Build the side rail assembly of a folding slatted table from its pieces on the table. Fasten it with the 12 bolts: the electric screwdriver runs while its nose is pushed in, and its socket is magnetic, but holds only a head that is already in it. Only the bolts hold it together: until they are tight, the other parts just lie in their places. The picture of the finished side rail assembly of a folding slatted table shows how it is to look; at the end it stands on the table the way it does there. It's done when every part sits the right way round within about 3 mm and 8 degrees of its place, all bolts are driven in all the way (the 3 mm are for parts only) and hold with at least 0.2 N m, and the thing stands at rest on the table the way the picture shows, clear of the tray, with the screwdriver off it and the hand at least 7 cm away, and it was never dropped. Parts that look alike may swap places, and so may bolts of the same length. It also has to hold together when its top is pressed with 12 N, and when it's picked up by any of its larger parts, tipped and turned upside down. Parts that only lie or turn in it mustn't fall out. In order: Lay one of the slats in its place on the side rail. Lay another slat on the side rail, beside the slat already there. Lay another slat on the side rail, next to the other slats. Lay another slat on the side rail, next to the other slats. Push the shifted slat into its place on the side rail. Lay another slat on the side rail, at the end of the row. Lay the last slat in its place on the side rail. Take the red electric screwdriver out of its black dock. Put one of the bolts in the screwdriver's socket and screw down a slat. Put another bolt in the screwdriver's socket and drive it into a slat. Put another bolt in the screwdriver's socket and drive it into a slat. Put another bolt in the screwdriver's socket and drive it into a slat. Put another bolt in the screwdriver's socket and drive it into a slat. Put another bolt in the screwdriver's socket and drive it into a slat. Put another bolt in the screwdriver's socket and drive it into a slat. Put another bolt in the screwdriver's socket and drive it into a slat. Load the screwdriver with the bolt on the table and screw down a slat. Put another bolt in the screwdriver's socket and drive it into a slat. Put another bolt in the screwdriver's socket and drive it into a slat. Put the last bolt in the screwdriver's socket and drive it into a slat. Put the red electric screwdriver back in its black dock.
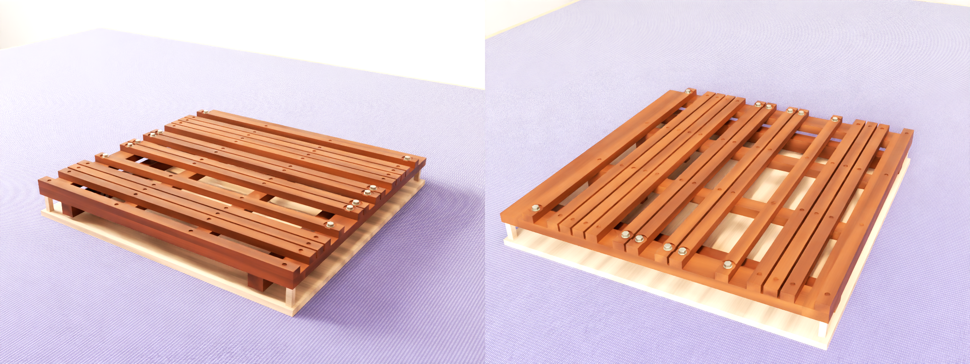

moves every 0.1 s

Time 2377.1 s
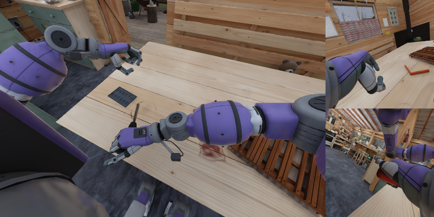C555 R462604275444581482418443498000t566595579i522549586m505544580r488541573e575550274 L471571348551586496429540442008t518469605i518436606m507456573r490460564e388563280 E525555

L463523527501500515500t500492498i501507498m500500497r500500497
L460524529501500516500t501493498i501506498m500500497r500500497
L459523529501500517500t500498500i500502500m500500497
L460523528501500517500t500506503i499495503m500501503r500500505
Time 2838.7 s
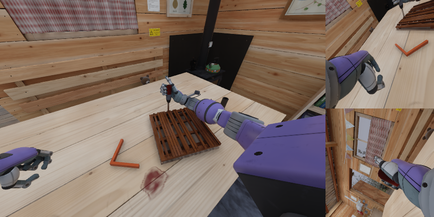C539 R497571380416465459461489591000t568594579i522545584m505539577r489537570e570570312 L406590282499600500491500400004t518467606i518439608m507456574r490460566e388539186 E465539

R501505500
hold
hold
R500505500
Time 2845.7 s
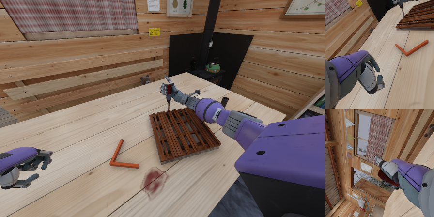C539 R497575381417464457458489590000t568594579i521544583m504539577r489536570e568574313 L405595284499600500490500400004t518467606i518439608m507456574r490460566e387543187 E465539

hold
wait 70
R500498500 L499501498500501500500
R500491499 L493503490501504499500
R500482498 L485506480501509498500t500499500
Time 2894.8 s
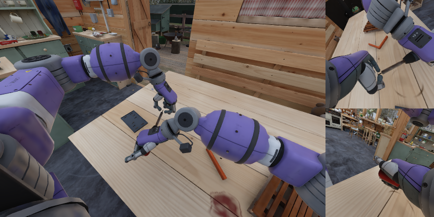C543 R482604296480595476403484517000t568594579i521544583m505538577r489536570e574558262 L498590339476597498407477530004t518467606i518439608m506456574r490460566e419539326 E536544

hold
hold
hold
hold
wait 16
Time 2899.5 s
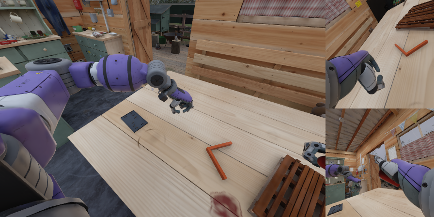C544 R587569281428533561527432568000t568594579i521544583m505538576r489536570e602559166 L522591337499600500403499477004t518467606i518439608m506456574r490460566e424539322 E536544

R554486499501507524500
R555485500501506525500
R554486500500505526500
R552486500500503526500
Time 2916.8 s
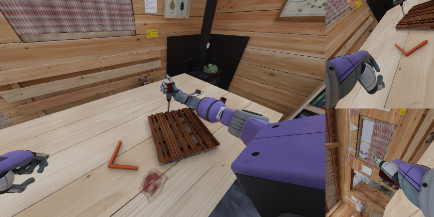C538 R497566379416465458461484591000t567594579i521543582m505538576r488536569e573567313 L405590281500600499492499400004t518467606i518439608m506456574r490460566e389538184 E464539

hold
hold
hold
hold
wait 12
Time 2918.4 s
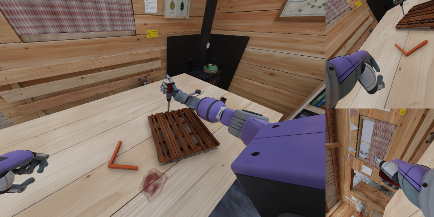C538 R498566380416465458461484591000t567594579i521543582m505538576r488536569e573567313 L405590281500600499492499400004t518467606i518439608m506456574r490460566e389538183 E464539

hold
hold
hold
hold
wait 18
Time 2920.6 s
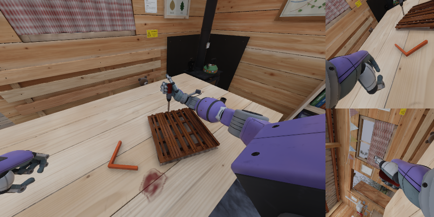C538 R498566380416465458461484591000t567594579i521543582m505538576r488536569e573567313 L405590281500600499492499400004t518467606i518439608m506456574r490460566e389538183 E464539

hold
hold
hold
hold
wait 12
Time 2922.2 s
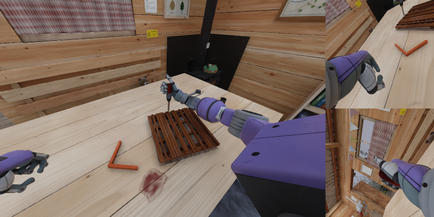C538 R498566379416465458461484591000t567594579i521543582m505538576r488536569e573567313 L405590281500600499492499400004t518467606i518439608m506456574r490460566e389538183 E464539

hold
hold
hold
hold
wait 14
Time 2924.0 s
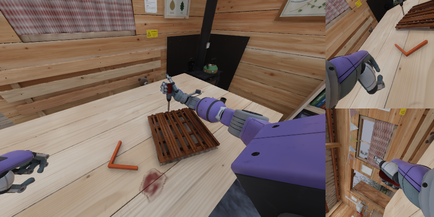C538 R497566379416465458461484591000t567594579i521543582m505538576r488536569e573567313 L405590281500600499492499400004t518467606i518439608m506456574r490460566e389538183 E464539

hold
hold
hold
hold
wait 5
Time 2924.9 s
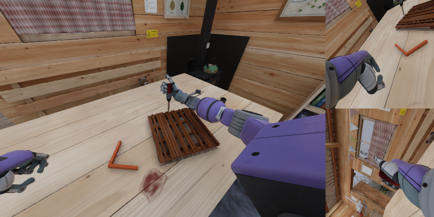C538 R497566379416465458461484591000t567594579i521543582m505538576r488536569e573567313 L405590281500600499492499400004t518467606i518439608m506456574r490460566e389538183 E464539

hold
hold
hold
hold
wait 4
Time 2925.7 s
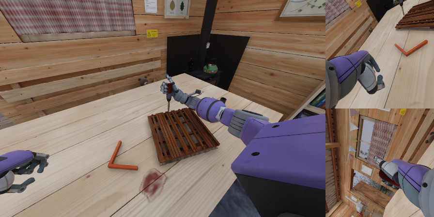C538 R498566379416465458461484591000t567594579i521543582m505538576r488536569e573567313 L405590281500600499492499400004t518467606i518439608m506456574r490460566e389538183 E464539

hold
hold
hold
hold
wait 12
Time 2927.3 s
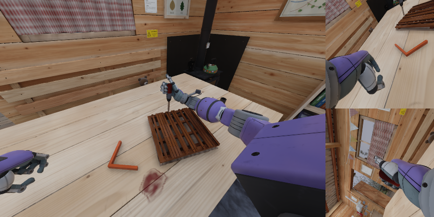C538 R498566379416465458461484591000t567594579i521543582m505538576r488536569e573567313 L405590281500600499492499400004t518467606i518439608m506456574r490460566e389538183 E464539

hold
hold
hold
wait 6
R501500499
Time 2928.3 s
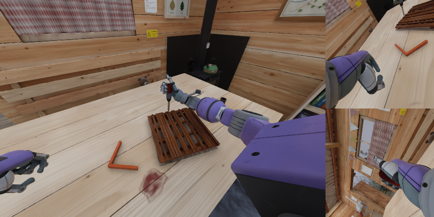C538 R498566379416465458461484591000t567594579i521543582m505538576r488536569e573567313 L405590281500600499492499400004t518467606i518439608m506456574r490460566e389538183 E464539

hold
R500501500
R500502500
R500503500
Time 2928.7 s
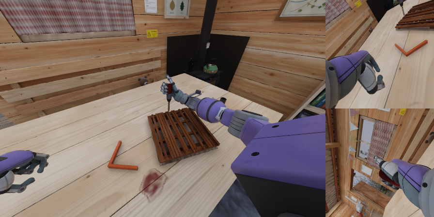C538 R498567379416465458461484591000t567594579i521543582m505538576r488536569e573567313 L405590281500600499492499400004t518467606i518439608m506456574r490460566e389538184 E464539

R500503500
R500503499
hold
hold
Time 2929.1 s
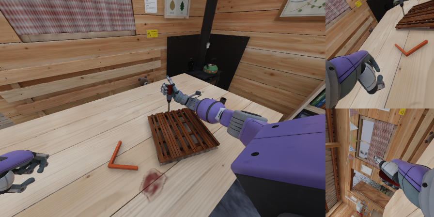C539 R498573380416465459462484591000t567594579i521543582m505538576r488536569e571572313 L404595282500600499491499400004t518467606i518439608m506456574r490460566e387542185 E464539

hold
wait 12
R499502500
R499504500
R500505500
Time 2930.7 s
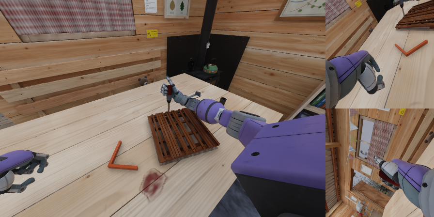C538 R498569379416465458461484591000t567594579i521543582m505539576r488536569e571568313 L405590281500600499492499400004t518467606i518439608m506456574r490460566e389538184 E464539

R500506500
R500507500
hold
hold
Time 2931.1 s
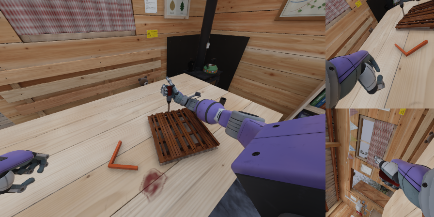C538 R498570379416466458461484591000t568594579i521543582m505539576r488536569e571568313 L405590281500600499492499400004t518467606i518439608m506456574r490460566e389538184 E464539

hold
hold
R500505500
hold
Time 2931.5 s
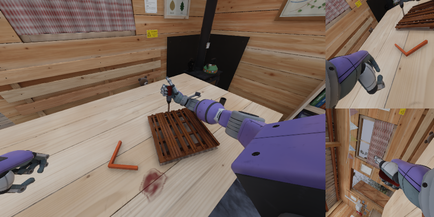C538 R498570379416466458461484591000t568594579i521543582m505539576r489536569e571568313 L405590281500600499492499400004t518467606i518439608m506456574r490460566e389538184 E464539

hold
R501505500
hold
R501505501
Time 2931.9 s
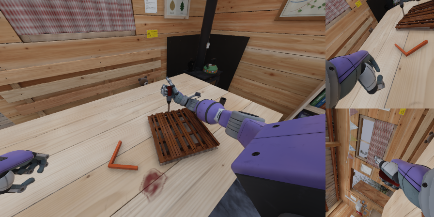C538 R498570379416466458461484591000t568594579i521543582m505539576r489536570e571568313 L405590281500600499492499400004t518467606i518439608m506456574r490460566e389538184 E464539

R500505501
hold
R500505500
hold
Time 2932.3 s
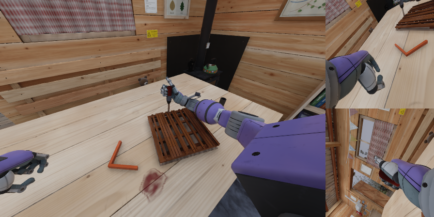C538 R498570380416466458461484591000t568594579i521543582m505539576r489536570e570569313 L405590281500600499492499400004t518467606i518439608m506456574r490460566e389538184 E464539

hold
R500505500
hold
R501506500
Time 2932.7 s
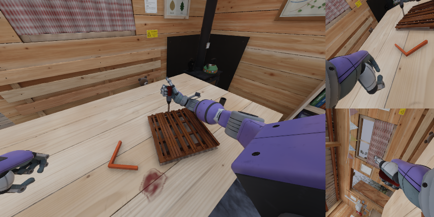C538 R498570379416466458461484591000t568594579i521543582m505539576r489536570e570569313 L405590281500600499492499400004t518467606i518439608m506456574r490460566e389538184 E464539

hold
R500505500
hold
hold
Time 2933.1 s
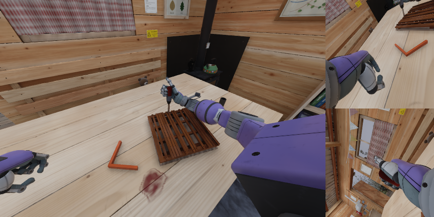C538 R498571379416466458461484591000t568594579i521543582m505539576r489536570e570569313 L405590281500600499492499400004t518467606i518439608m506456574r490460566e389538184 E464539

hold
R500505501
hold
R500506500
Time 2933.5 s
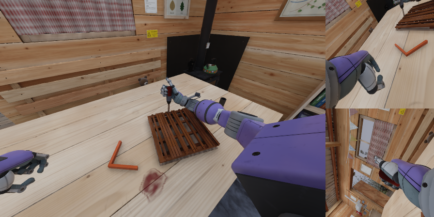C538 R498571380416466458461484591000t568594579i521543582m505539576r489536570e570569313 L405590281500600499492499400004t518467606i518439608m506456574r490460566e389538184 E464539

R501505500
hold
hold
R500506500
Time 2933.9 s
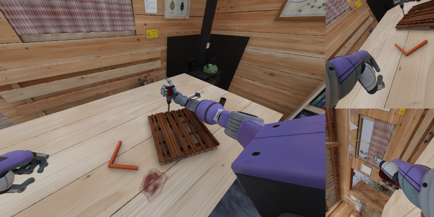C538 R498571379416466458461484591000t568594579i521543582m505539576r489536570e570569313 L405590281500600499492499400004t518467606i518439608m506456574r490460566e389538184 E464539

hold
R500505500
hold
hold
